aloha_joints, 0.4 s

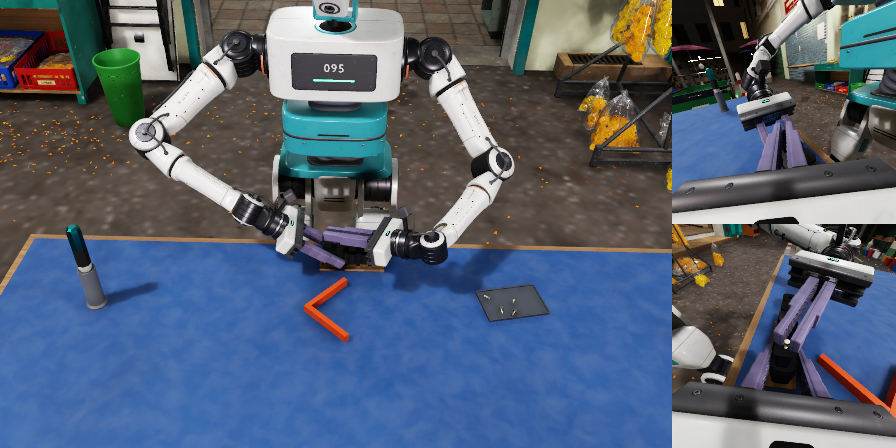R joints 56 43 -92 103 -69 28 -63, 375 26 27, -2 84 -55, 100 2 0, 41. L joints 38 34 -56 80 -49 75 -96, 376 4 99, -36 -91 -19, -93 37 -1, 8. Torso joints 343. Base. Camera 1529 54 1082, -77 -2 -64, -4 100 1
[0.661, 0.592, -0.981, 1.395, -0.857, 1.306, -1.672, 0.06, 0.977, 0.758, -1.610, 1.803, -1.205, 0.482, -1.108, 0.32, 0.343, 0.000, 0.000, 0.000]

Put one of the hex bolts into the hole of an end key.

[0.670, 0.587, -0.988, 1.384, -0.865, 1.321, -1.672, 0.03, 0.977, 0.760, -1.611, 1.805, -1.207, 0.480, -1.108, 0.01, 0.343, 0.000, 0.000, 0.000]
